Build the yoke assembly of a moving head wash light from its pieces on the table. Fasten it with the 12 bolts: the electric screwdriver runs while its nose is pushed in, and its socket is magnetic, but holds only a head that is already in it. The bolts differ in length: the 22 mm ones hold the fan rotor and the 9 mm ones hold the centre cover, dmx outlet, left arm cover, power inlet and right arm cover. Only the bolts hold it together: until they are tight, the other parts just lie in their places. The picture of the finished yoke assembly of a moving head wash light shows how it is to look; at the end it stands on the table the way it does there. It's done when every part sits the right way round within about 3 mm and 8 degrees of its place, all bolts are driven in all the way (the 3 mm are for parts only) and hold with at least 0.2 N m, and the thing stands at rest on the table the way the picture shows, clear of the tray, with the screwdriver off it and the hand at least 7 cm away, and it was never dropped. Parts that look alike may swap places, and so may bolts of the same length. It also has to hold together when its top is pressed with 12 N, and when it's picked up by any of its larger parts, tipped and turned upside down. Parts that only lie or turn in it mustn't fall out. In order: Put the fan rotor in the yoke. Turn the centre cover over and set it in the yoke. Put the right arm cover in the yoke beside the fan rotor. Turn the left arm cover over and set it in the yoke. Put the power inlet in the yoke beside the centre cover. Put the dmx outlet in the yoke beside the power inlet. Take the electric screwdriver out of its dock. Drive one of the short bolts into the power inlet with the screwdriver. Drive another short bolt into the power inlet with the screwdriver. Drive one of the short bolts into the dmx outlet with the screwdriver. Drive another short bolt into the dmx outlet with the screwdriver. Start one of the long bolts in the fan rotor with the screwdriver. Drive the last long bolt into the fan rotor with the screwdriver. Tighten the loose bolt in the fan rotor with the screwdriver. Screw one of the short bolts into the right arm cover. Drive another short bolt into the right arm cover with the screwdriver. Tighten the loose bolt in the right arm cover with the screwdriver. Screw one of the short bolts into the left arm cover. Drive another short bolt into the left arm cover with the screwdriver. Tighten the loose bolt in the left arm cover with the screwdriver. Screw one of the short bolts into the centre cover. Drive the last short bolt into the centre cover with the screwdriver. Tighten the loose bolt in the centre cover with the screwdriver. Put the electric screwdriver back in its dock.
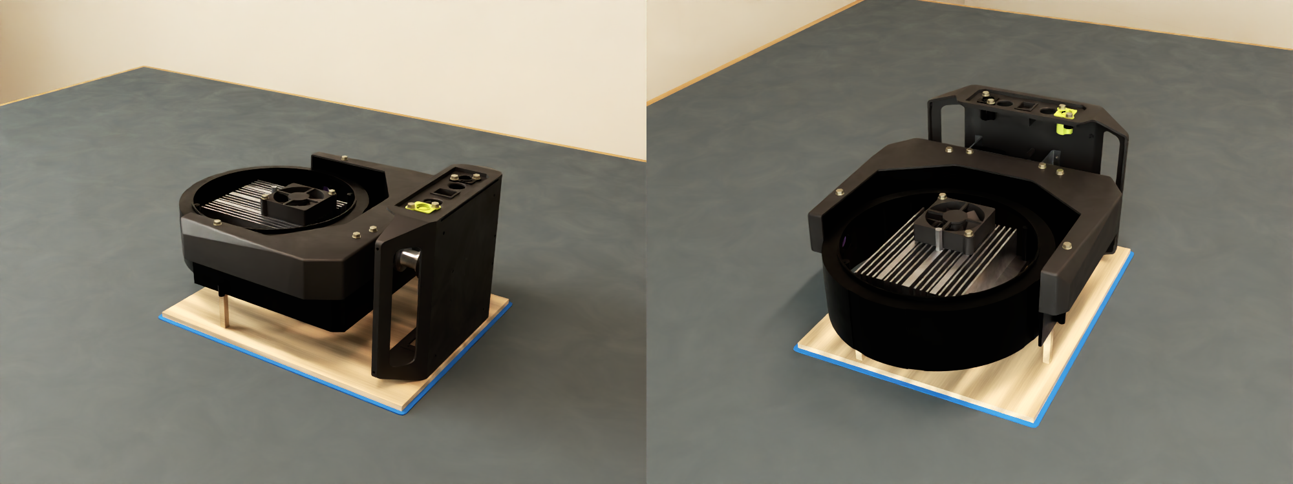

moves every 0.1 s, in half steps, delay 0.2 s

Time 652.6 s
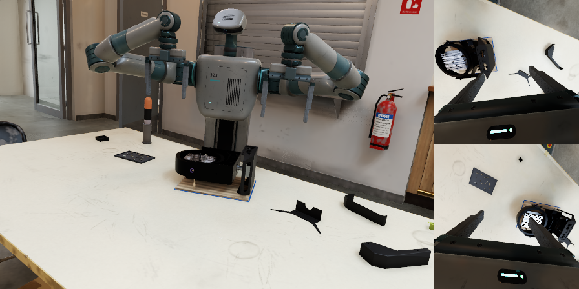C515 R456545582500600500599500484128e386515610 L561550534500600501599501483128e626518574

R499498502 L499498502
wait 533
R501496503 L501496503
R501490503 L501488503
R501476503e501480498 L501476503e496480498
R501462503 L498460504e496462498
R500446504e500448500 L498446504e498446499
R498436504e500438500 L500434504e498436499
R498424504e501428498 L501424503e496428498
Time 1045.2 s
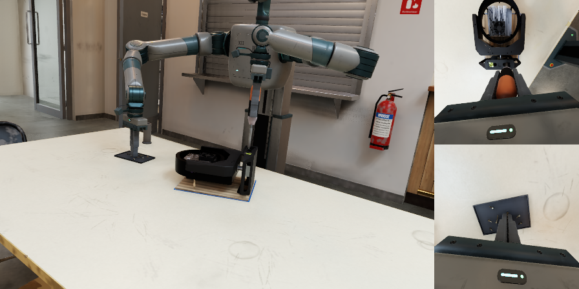C515 R420617614500600500432500573001e406509688 L537552553499600500508500600035e622499551

hold
L501494503
L502492501
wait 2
L499496502
hold
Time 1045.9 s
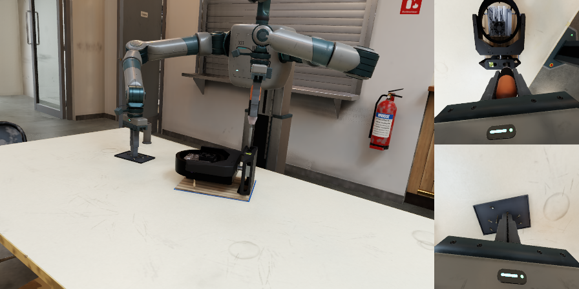C515 R420617614500600500432500573001e406509688 L537552553498600501508499600035e622499551

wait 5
L501496503
L500498504
hold
L500500504
L500500504
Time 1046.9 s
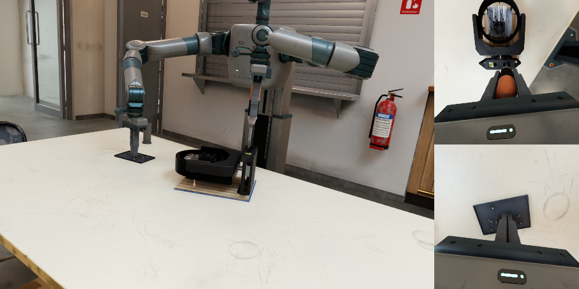C515 R420617614500600500432500573001e406509688 L537552553499600500508500600035e621499551

L500500504
L501496503
hold
hold
hold
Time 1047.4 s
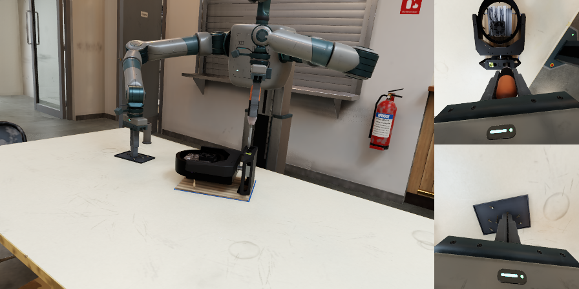C515 R420617614500600500432500573001e406509688 L537552553499600500508500600035e621499551

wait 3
L498500504
L498504504
L498506504
L500508504
hold
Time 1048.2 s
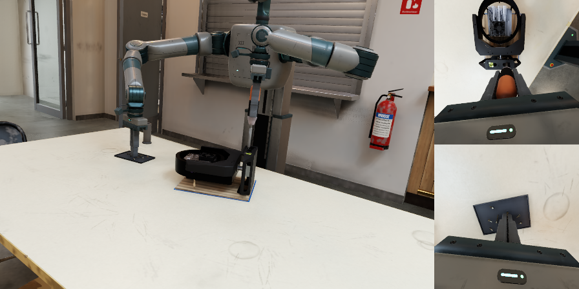C515 R420617614500600500432500573001e406509688 L537552553499600500508500600035e621499551

hold
L498504504
L498506504
L499506502
L500506500
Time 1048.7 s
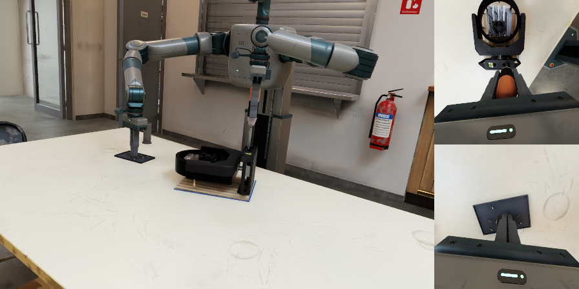C515 R420617614500600500432500573001e406509688 L537553553499600500508500600035e621499551

L502506501
L504506502
L501506503
hold
L499506502
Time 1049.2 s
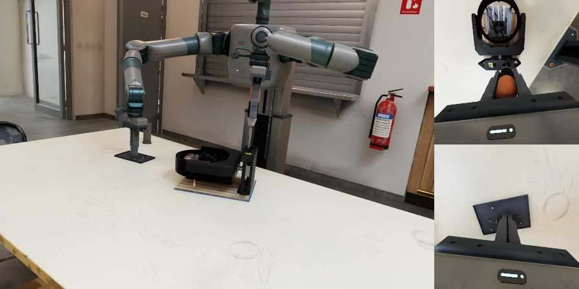C515 R420617614500600500432500573001e406509688 L537553553499600500508500600035e621500551

hold
hold
L501506503
hold
L501508503
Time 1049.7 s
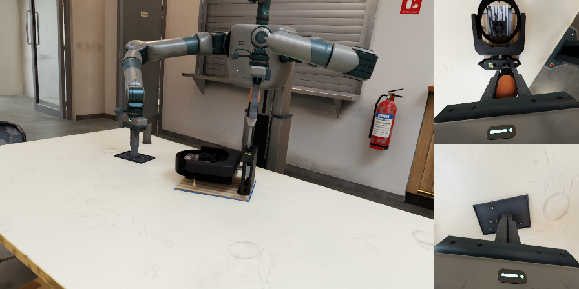C515 R420617614500600500432500573001e406509688 L537553553499600500508500600035e621500551

hold
L499506502
hold
hold
L501506503
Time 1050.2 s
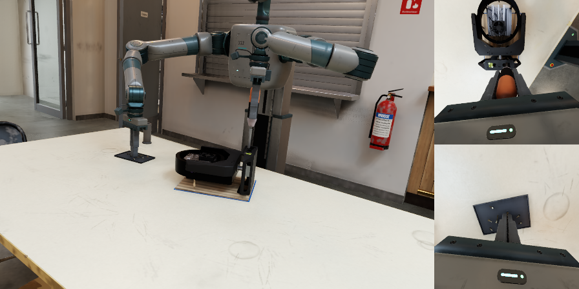C515 R420617614500600500432500573001e406509688 L537554553499600500508500600035e621500551

hold
L501508503
hold
hold
hold
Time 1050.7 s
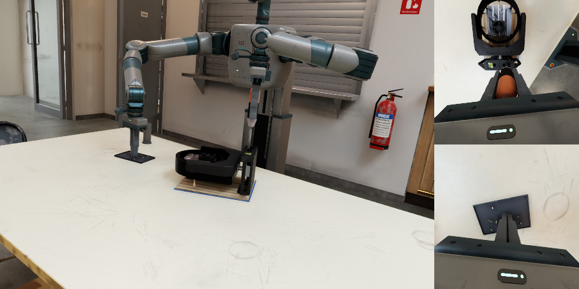C515 R420617614500600500432500573001e406509688 L537554553499600500508500600035e621500551

hold
hold
hold
Le486568507
hold
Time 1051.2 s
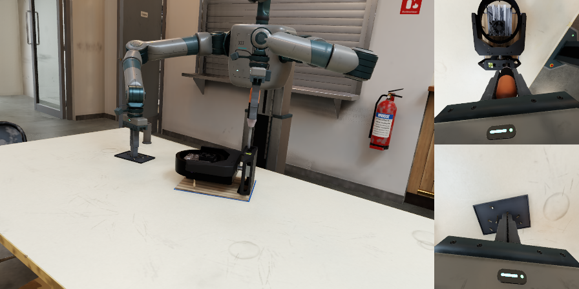C515 R420617614500600500432500573001e406509688 L537554553499600500508500600035e621500551

hold
hold
hold
hold
hold
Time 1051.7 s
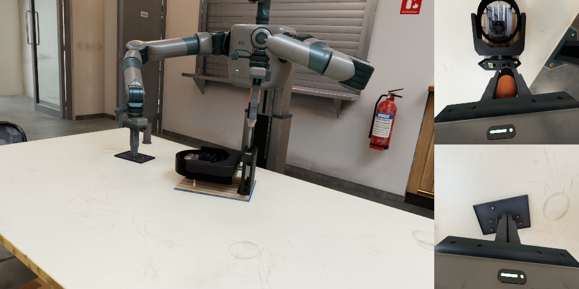C515 R420617614500600500432500573001e406509688 L537554553499600500508500600035e620508552

hold
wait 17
R502496501 L501502503
R502486501 L502496501
R500474500 L502488501e502482496
R499458497498496499500 L501478503e502466495
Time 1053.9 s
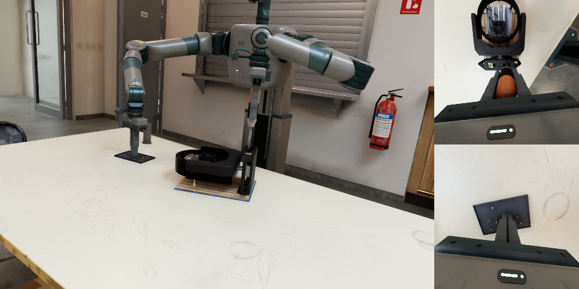C515 R420617614500600500432500573001e406509688 L537554553499600500508500600035e619508552

R500450496495488496500 L497468503e501452494
R502450495492472494500 L490458507499500502500e494450493
R504458495487458490500 L483458514500498504500
R506462496482444487500 L463470523506498507500
R508460493478436486500 L439480532510500511500
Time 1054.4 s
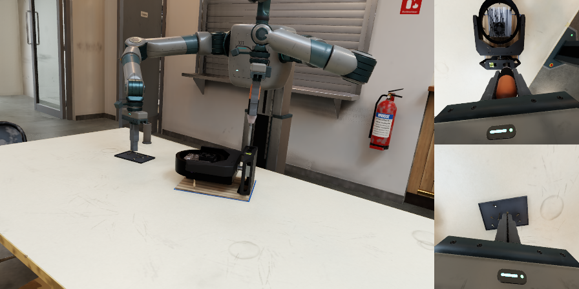C515 R420609613502600497425504567001e403504692 L536549553498600500508500600035e620499551

R506456492475432487500 L409490540514500517500
R506456492475430487500 L386496547515500520500
R505454494475430488500 L370498553518500524500e417522493
R507454494472432489500 L362498556517500525500
R507454494468432492500 L361498560519500526500
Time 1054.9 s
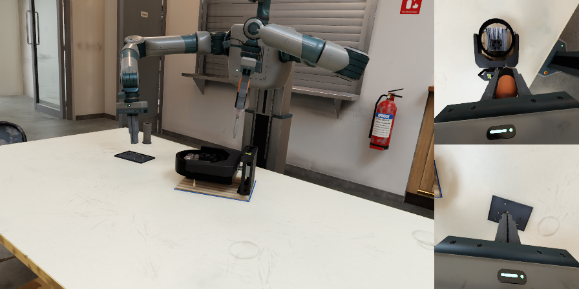C515 R421600611516598485405519524001e400503701 L520547561488599509508492599035e607502549

R509454495466434493500 L362496562519500526500
R511454494465434495500 L362494562519500526500
R510452493464434497500e496508529 L359496559519500526500
R509452491461436500500 L358498556519500526500
R504454491459438499500 L360504557519498526500
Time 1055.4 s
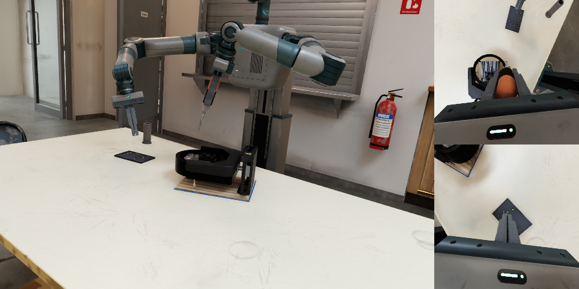C515 R422592610529593476406523476001e399505708 L493547572473594521510481598035e593507550

R505458494460442501500 L363504559519498526500
R507460494462448500500 L371502562517498525500
R506464496468456503500 L382500556515500525500
R507472494475464502500 L396500549514500522500
R504478495482474501500 L419510538510500516500
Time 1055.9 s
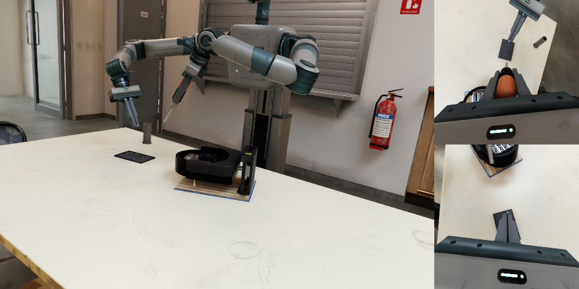C515 R423582608543583465428508431001e398508715 L461548585456583535514468594035e570517556

R506484496487482500500 L442518531508498512500
L464520521
L481518513
L492506507
hold
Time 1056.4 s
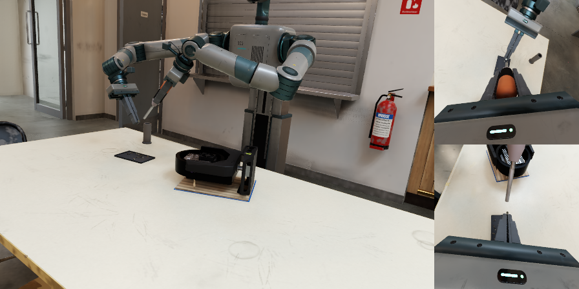C515 R424579607548580463441499420001e398509716 L446551592448576540517464592035e562523560

hold
R502498501
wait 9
L501496503
L494498504
L489500506
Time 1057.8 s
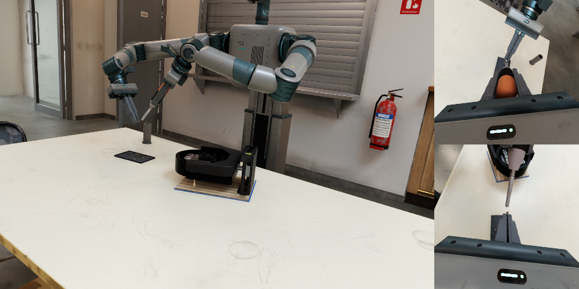C515 R424579607548579463441499420001e398509716 L445552593448576540517464592035e562523560

L486500507
L489500504
R502496501 L494498504
hold
hold
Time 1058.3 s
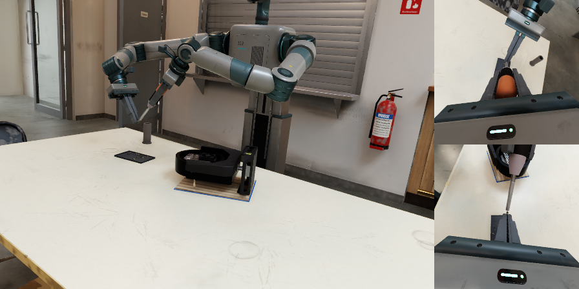C515 R424579607548579463440499420001e398509716 L442553594448576540517464592035e559523561

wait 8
L503496499
L503498499
L500500500
L501500503
L502500505
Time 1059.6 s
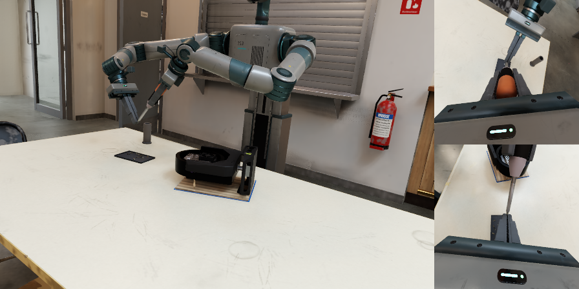C515 R424578607548579463440499420001e398509716 L441553594448576540517464592035e559523562

hold
R504496500
L504496502
L502496501
L502498501497506503500
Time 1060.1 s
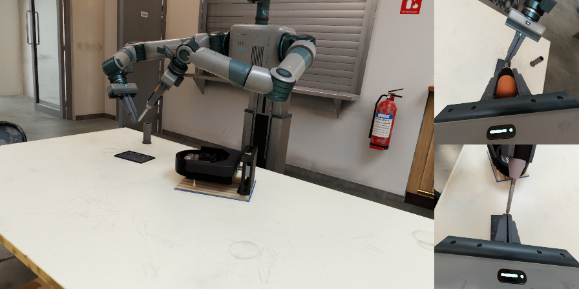C515 R424579607548580463440499420001e398509716 L441554594448576539517464592035e559523562

L502498501490516507500
L504498502479532517500
L504498502466550526500
L504498502456568535500
L502498501447580540500
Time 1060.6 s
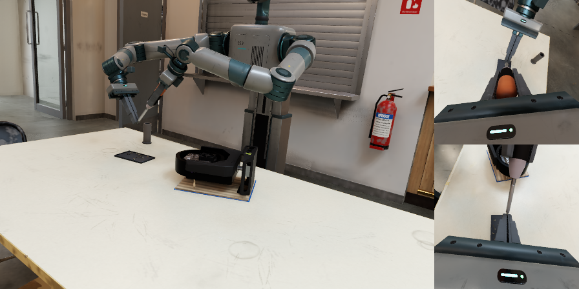C515 R423579607548580463441499420001e398509716 L441554594448576540533475591035e558523562

L502496501443588544500
L502496501440590545500
L502498501443588544500
L502498501446582541500
L502498501453570536500
